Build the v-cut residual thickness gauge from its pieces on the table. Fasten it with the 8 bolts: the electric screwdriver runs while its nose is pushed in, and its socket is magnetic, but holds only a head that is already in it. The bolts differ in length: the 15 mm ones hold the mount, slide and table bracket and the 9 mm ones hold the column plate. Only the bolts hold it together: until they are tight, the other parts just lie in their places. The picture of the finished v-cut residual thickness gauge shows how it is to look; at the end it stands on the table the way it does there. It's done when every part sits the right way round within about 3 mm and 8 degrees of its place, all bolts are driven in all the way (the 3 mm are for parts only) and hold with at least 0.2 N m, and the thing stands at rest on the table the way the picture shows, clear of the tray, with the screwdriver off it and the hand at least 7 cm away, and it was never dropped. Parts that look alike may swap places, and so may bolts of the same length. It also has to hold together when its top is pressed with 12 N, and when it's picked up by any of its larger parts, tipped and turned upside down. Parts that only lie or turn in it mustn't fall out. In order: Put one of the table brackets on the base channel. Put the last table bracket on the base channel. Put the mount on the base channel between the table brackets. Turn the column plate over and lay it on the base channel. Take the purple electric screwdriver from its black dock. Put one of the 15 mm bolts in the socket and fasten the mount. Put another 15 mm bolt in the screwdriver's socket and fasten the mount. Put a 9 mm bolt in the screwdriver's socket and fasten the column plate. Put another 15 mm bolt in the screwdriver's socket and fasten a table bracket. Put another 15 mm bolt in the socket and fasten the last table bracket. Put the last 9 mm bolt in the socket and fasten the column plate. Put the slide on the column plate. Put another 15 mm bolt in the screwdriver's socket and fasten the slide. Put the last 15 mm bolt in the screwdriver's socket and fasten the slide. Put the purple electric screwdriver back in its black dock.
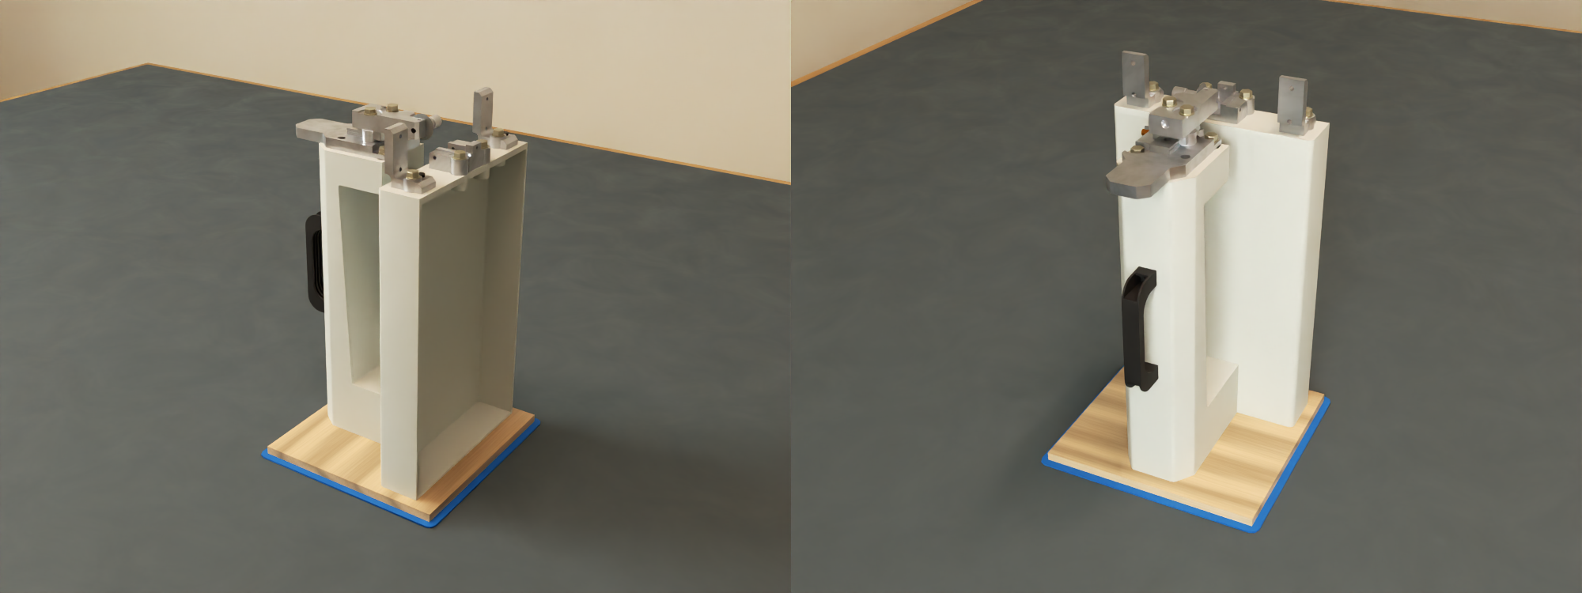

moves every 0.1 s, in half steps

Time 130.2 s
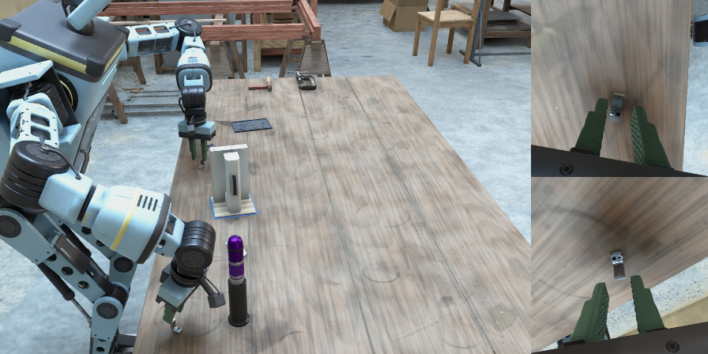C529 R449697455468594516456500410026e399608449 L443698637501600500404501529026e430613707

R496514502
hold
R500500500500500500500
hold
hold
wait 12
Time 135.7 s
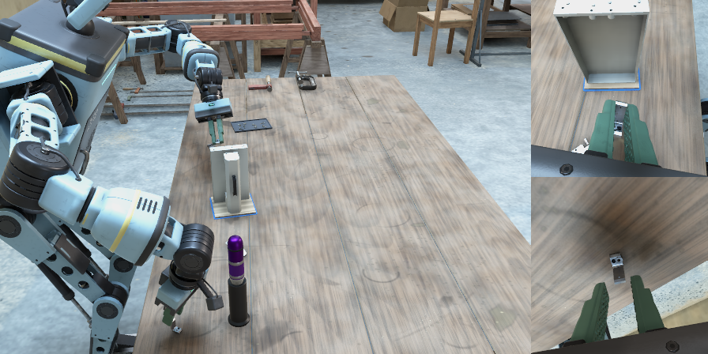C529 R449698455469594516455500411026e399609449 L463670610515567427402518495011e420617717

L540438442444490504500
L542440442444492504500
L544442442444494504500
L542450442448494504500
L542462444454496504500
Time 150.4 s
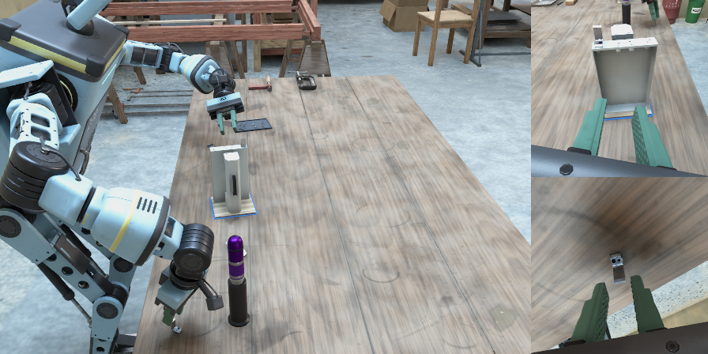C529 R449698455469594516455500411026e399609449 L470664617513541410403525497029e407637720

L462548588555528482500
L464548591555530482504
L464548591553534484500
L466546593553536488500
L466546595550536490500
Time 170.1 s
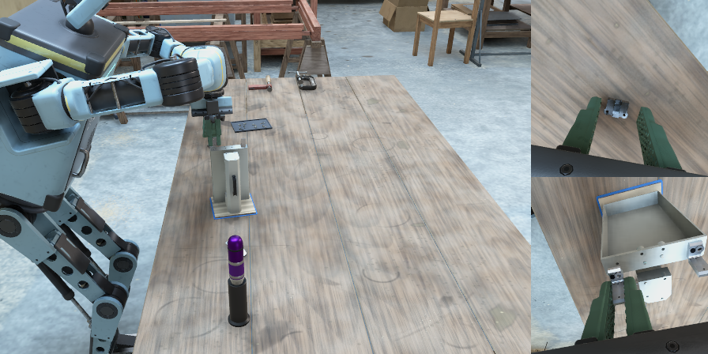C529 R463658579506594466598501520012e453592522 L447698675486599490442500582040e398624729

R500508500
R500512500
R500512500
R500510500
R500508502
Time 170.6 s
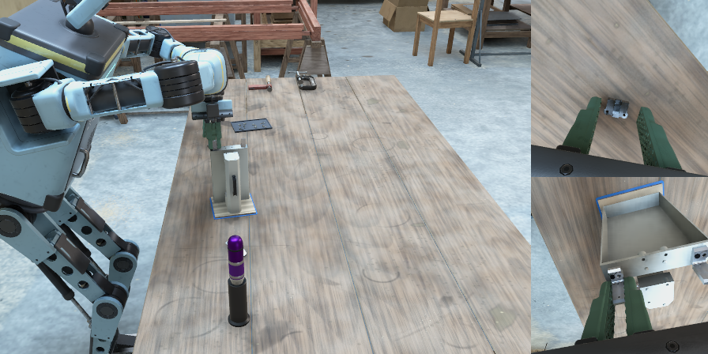C529 R463660579506594466598501520012e453594523 L447698675486599490442500582040e398624729

hold
R500502500
hold
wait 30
R500500500500500500514
R500500500500500500505
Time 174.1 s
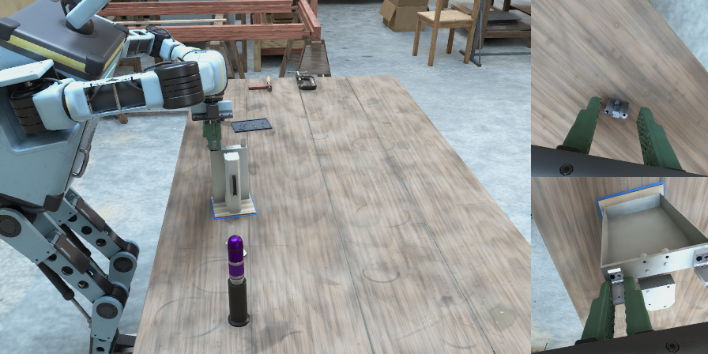C529 R463661579506594466598501520012e453594523 L447698675486599490442500582040e398624729

hold
hold
hold
R500488502
R498472506
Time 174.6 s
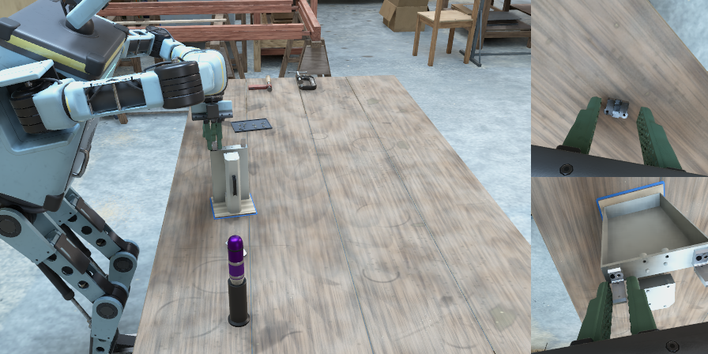C529 R463660579506594466598501520017e453594523 L447698675486599490442500582040e398624729

R498460508
R500460508
R500474506
hold
R502498500
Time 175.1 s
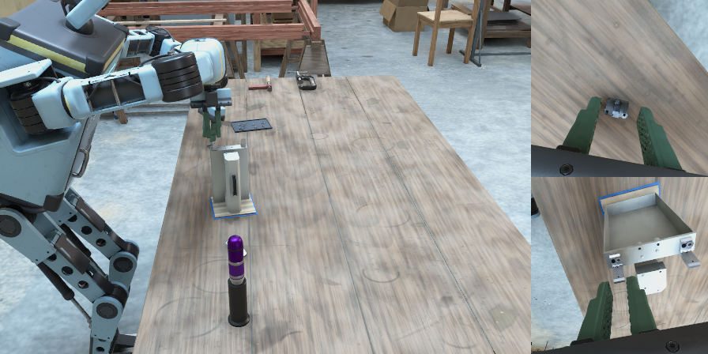C529 R463653581506594466598501520017e452590524 L447698675486599490442500582040e398624729

hold
hold
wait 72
R500492502
R498480504
R500480492502498500500
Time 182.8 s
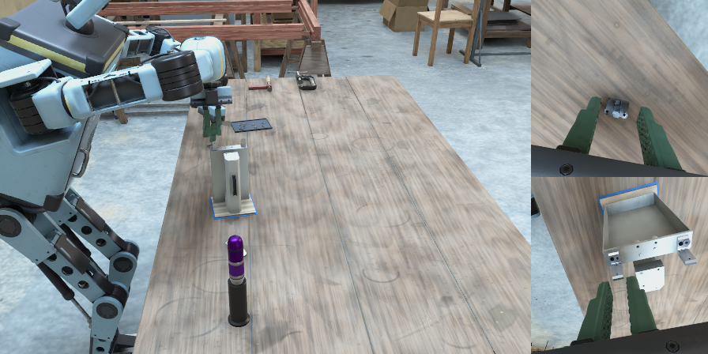C529 R463651581506594466598501520017e452589524 L447698675486599490442500582040e398624729

R507488474502496500506
R512500452504494502500e492494448
R515508439508492502504 Le498502502
R517524427510490500500e486512413
R515550421510488502507 Le500514504
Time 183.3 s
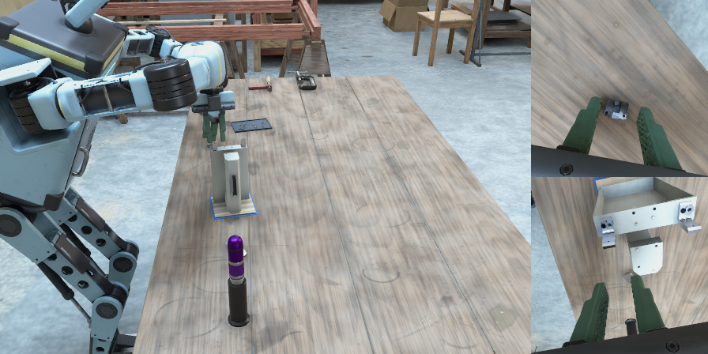C529 R465651571507595471597501525026e450591508 L447699675486598490442500582040e398625729

R521546423514486499500e474524405
R517572421514484503507
R523560425514484499500
R521574425514484503504
R523570427514482501500
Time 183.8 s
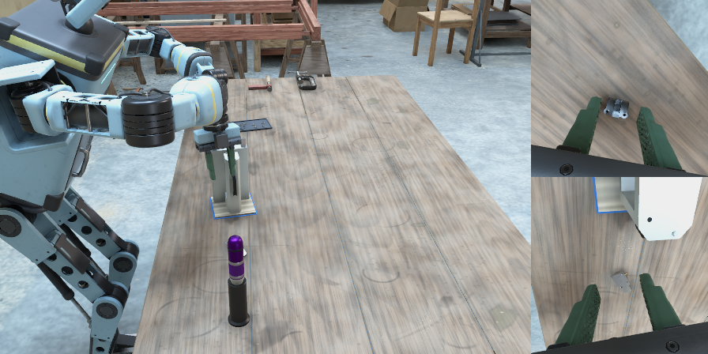C529 R471668548510598486592497539044e442600484 L447698675486599490442500582040e398624729

R523568427514484499500
R521568429514484499500
R521570429514486499500
R519570435512486499500
R516570445508488496500e471524471
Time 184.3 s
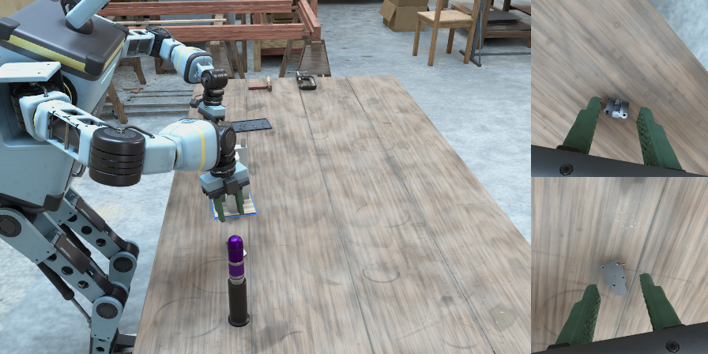C529 R477687529512599500585490551044e429611468 L447698675486599490442500582040e398624729

R511560464506492498500
R507546482
R504526494
R500514498500500500500
hold
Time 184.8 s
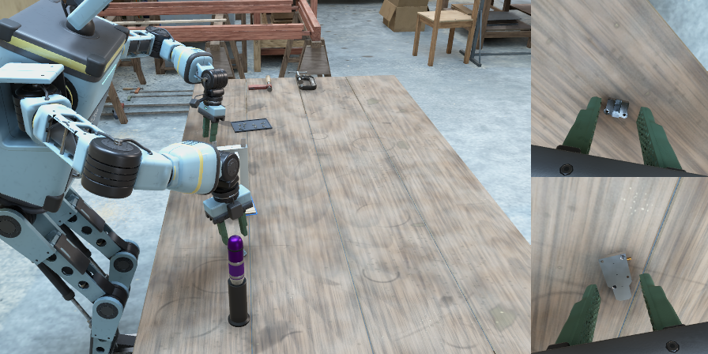C529 R479698524513599503583488554044e427614466 L447698675486599490442500582040e398625729

hold
hold
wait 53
L500504500
L498520498
L496534496
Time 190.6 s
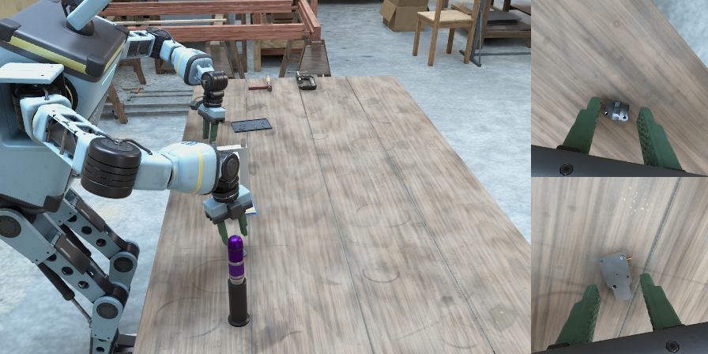C529 R479698524513599503583488554044e427614466 L447701675486599490442500582040e398625729

L496536496
L498528498
L498516500
hold
L500500500
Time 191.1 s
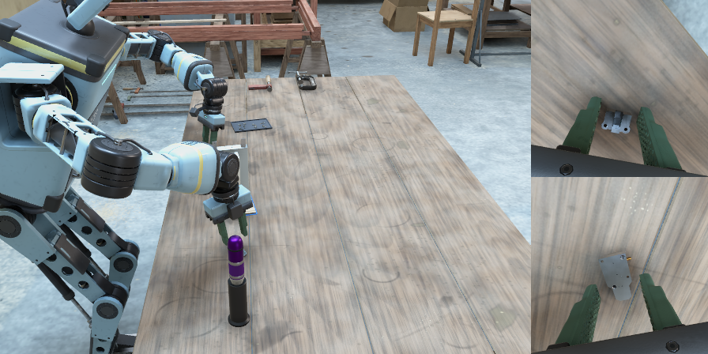C529 R479698524513599503583488554044e427614466 L447706675486599490442500582040e399628728

L500500500500500500460
hold
hold
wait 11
L500498500
L500484498
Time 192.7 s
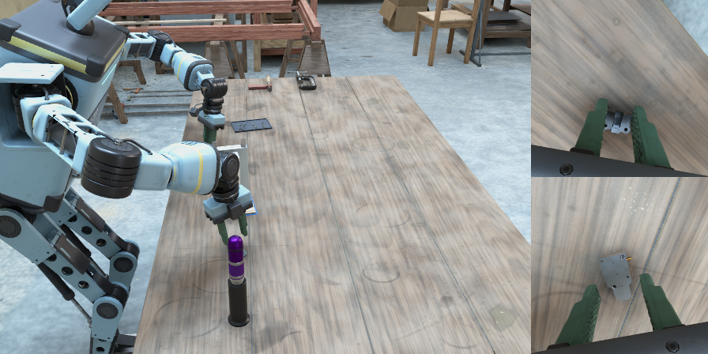C529 R479698524513599503583488554044e427614466 L446705675486599490442500582026e399628728

L500468496
L505460486500496500500
L509460472500490500500
L516458445502484500500
L521456423502476500500
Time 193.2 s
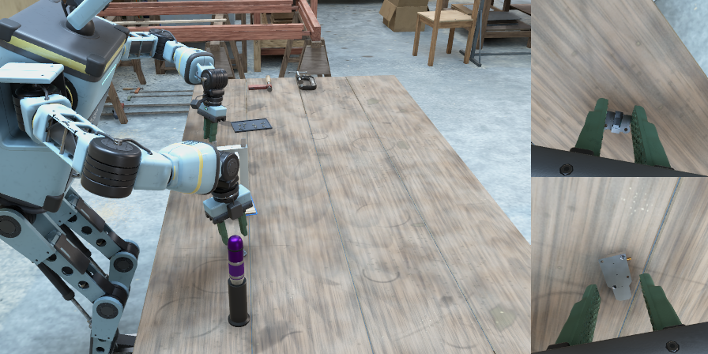C529 R479698524513599503583488554044e427614466 L449695666487599490435499576026e402626727

L524456409502470498500
L524454403502468498500e566500459
L524454401500466498500
L528454401500464498500
L528456401500460500500
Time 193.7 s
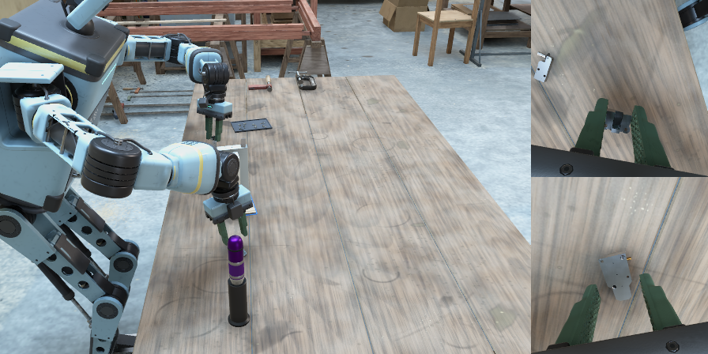C529 R479698524513599503583488554044e427614466 L455683643492599488417500555026e419627715

L528456401500460500500
L530456401500460498500
L530454401500460498500
L528452403498460498500e557480424
L526454403498462500500
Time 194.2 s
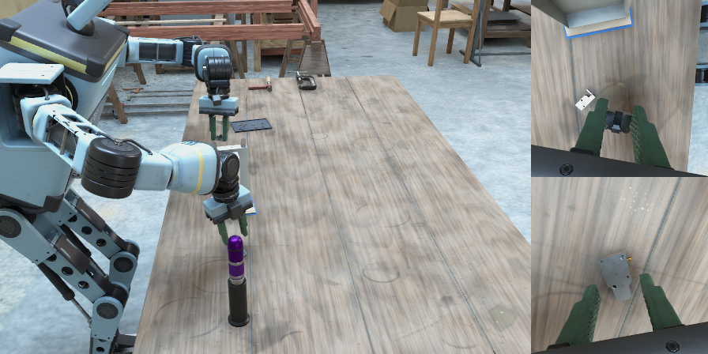C529 R479698524512599503583488554044e427615466 L463670614498599485402500517026e436625696

L524454405498462500500
L524454405498464500500
L524456407496466498500
L524460413496470500500
L523468425498478500500
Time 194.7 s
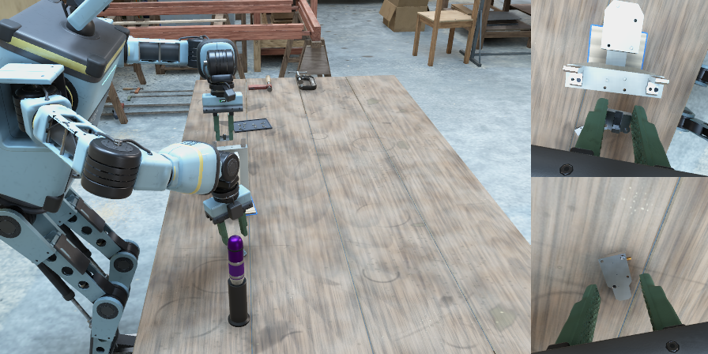C529 R479698524513599503583488554044e427615466 L470659589501599483401499487026e446619673

L520480441498484500500
L514498463498490498500
L507514482498494498500
L502514494
hold
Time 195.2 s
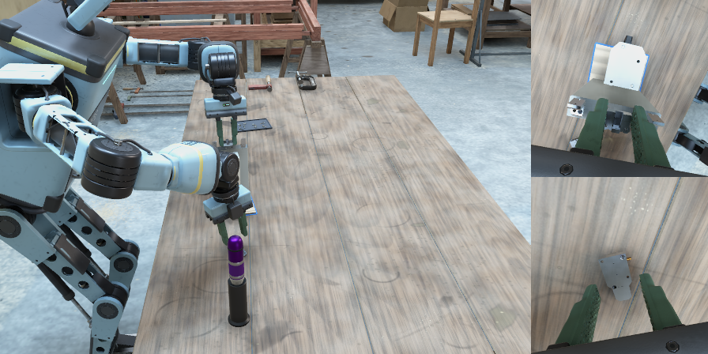C529 R479698524513599503583488554044e427615466 L472659582504598482402500480026e448619664

hold
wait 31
L502504500502500500500
L504508500504500500500
L504510502504500500500
L502510502
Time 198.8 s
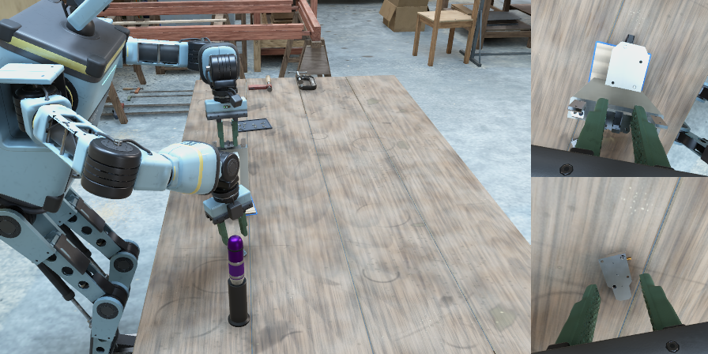C529 R479698524513599503583488554044e427615466 L473660582503599484402500480026e448619664

L500510502
L500508500
hold
L500502500
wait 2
L500502500502500500500
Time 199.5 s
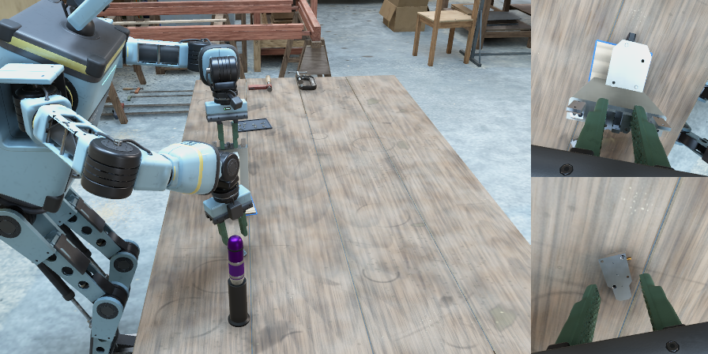C529 R479698524513599503583488554044e427615466 L473661582503599484402500480026e448619664

hold
hold
hold
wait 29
L500502500500500500514
L500502500500500500505
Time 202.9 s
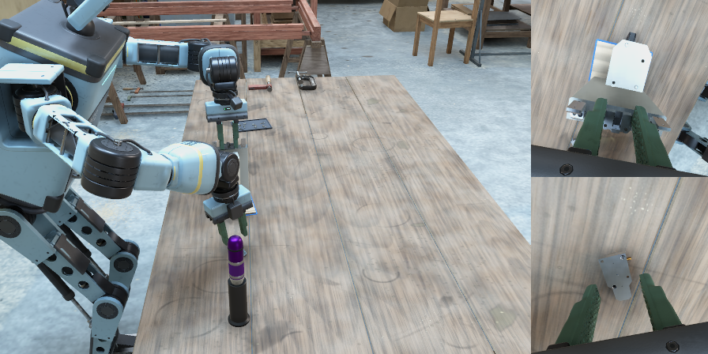C529 R479698524513599503583488554044e427615466 L473662582503599485402500480035e448619663

hold
hold
L500492500
L498478502
L498466504
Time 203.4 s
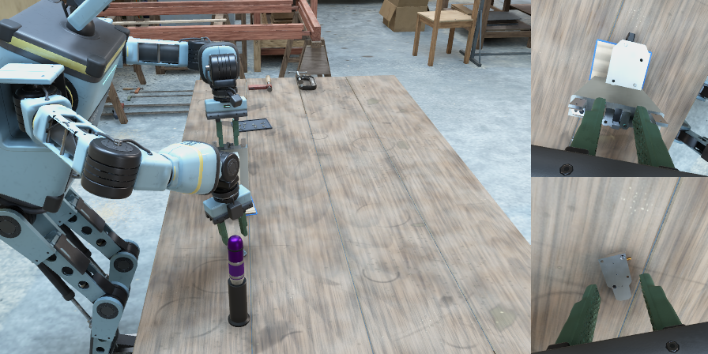C529 R479698524513599503583488554044e427615466 L473659583503599485402500480031e448618663

L500460506
L500468504
L500484502
hold
hold
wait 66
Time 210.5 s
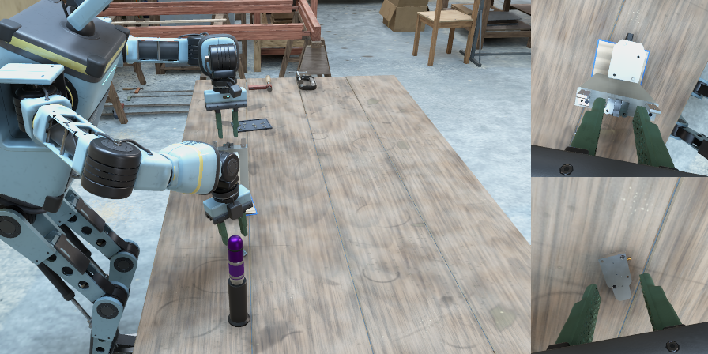C529 R479698524513599503583488554044e427615466 L473653583503599485402500480031e448615664

R500504500
R500520502
R500534502
R500536502
R502528502
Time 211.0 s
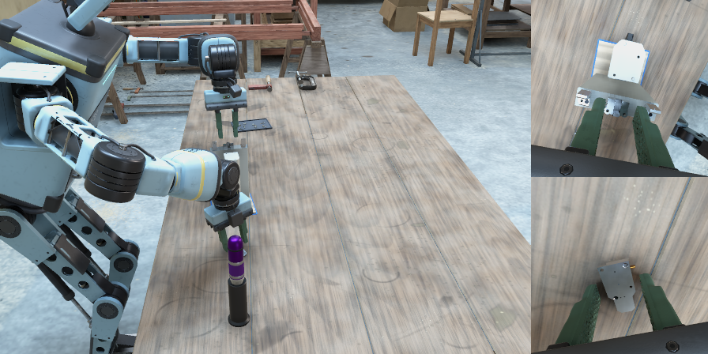C529 R479704524512599503583488554044e428617467 L473654583503599485402500480031e448615664

R500516500
hold
R500500500
R500500500500500500460
R500500500500500500460
R500500500500500500460
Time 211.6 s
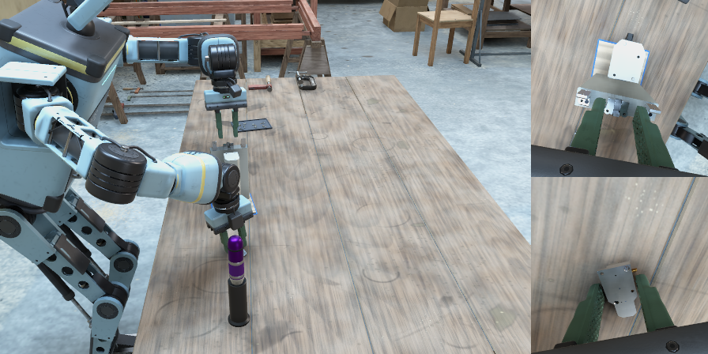C529 R479705524513599503583488554031e429618468 L473653583503599485402500480031e448615664

R500500500500500500470
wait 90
L500492500498498500500
L500480502496494502500
L502478506486480503500
L505484512476466507500
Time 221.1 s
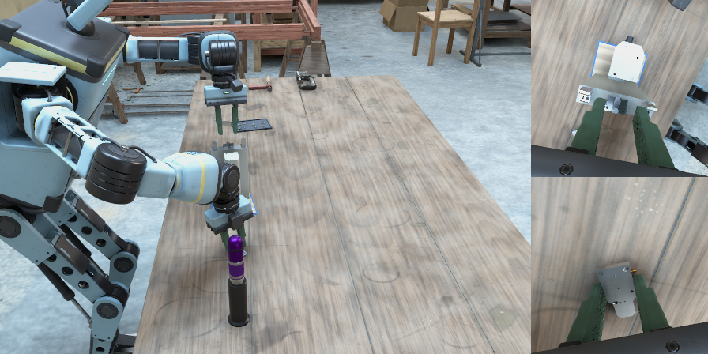C529 R479705524513599503583488554031e429618468 L473650584503598480404498474031e448615666

R500488502 L509490518467454513500
R500472502 L511488518461446516500
R500456510504500498500 L511488516457444520500
R497446524510500494500e490476490 L511490514457446526500
R496432542518500491500 L509490514457448530500
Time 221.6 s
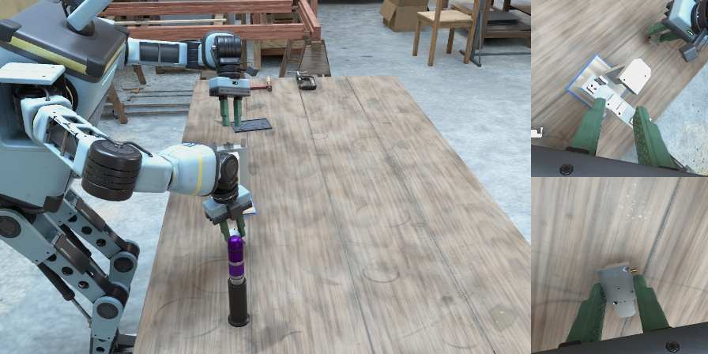C529 R479697527515599506583484553031e427615466 L476647588504586449429467438031e442625682

R498422558524500489500 L509490514457450534500
R497416570531500487500 L509490514456454538500
R499412576535502483500 L509490514456456542500
R499412576537502482500 L507488514456460544500
R497414576539500482500e486486489 L507486514456464546500
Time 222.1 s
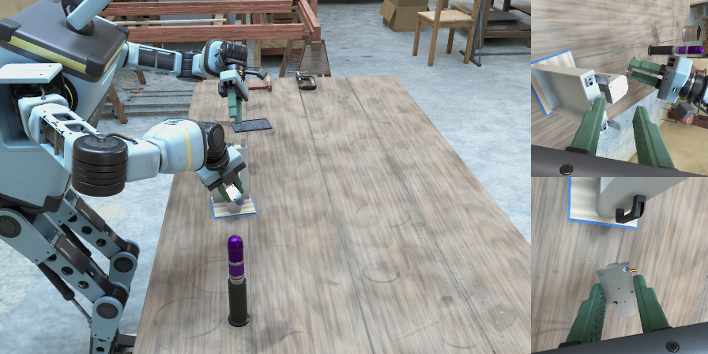C529 R478677543526592530580462546031e423611462 L478645592505564423472427437031e433639694

R497414576539500482500 L507484516456466550500
R497414576541500484500 L509486520456470554500
R497414574541500484500 L509486520456476554500
R497410574541500482500 L509484522456480554500
R497410578541498484500 L509484522460486552500
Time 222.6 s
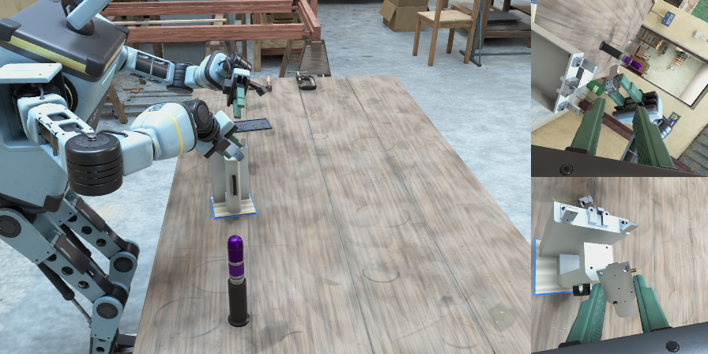C529 R478651565541567562571434524031e422610461 L480640598506527404532408476031e422650699

R497414580539498486500e521504517 L511488520466490547500
R497426582535498485500 L512492508475494535500
R495442580531500487500 L510496494483498523500
R495464576524500491500 L504494490490500512500
R497486572520500493500
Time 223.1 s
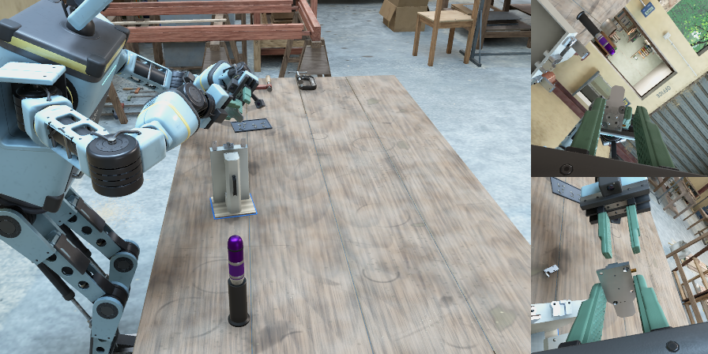C529 R476634586547541578562422503031e430615469 L483638599506508400558419497031e420656697

R501498564516500493500e532544543
R506504550512500495500
R505502528
R502504510502500500500 L500502498
hold
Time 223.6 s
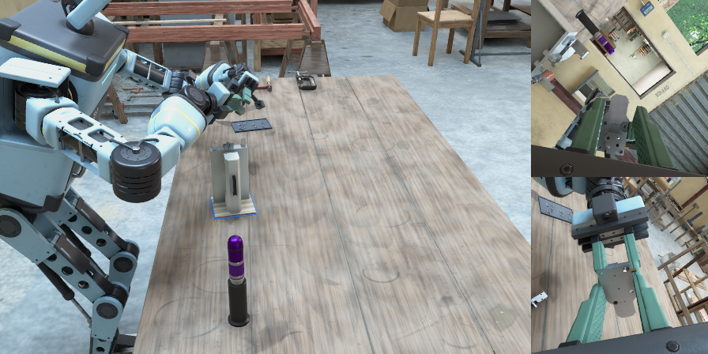C529 R477634597548532581560420496031e436623477 L483638599506508400559419497031e419656697

R500500500
hold
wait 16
L500502494
L501502482500502502500
L501502470
